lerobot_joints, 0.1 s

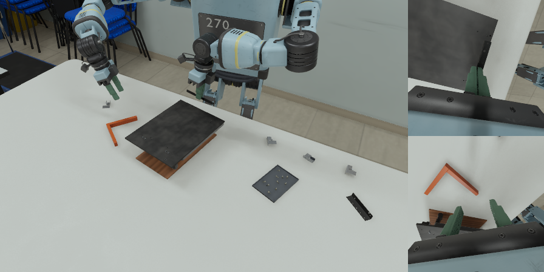R joints 57 79 -63 107 -83 69 95, 360 -385 134, -6 35 -93, -96 -28 -5, 56. L joints 98 9 -100 111 -100 76 -3, 319 -46 178, -1 -10 -99, -97 26 -2, 0. Torso joints 492. Base. Camera 1220 262 826, -71 -22 -67, -32 95 3
{"right_j1.pos": 56.9, "right_j2.pos": 78.5, "right_j3.pos": -62.5, "right_j4.pos": 107.3, "right_j5.pos": -82.8, "right_j6.pos": 69.1, "right_j7.pos": 95.0, "right_grip.pos": 51, "left_j1.pos": 98.1, "left_j2.pos": 9.5, "left_j3.pos": -100.4, "left_j4.pos": 110.6, "left_j5.pos": -99.9, "left_j6.pos": 75.8, "left_j7.pos": -2.6, "left_grip.pos": 0, "t1.pos": 491.8, "forward.pos": 0.0, "left.pos": 0.0, "turn_left.pos": 0.0}

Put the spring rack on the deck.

{"right_j1.pos": 55.2, "right_j2.pos": 83.0, "right_j3.pos": -64.4, "right_j4.pos": 112.5, "right_j5.pos": -95.7, "right_j6.pos": 68.5, "right_j7.pos": 93.2, "right_grip.pos": 51, "left_j1.pos": 97.1, "left_j2.pos": 5.8, "left_j3.pos": -103.7, "left_j4.pos": 108.9, "left_j5.pos": -101.3, "left_j6.pos": 77.9, "left_j7.pos": -3.3, "left_grip.pos": 0, "t1.pos": 491.8, "forward.pos": 0.0, "left.pos": 0.0, "turn_left.pos": 0.0}
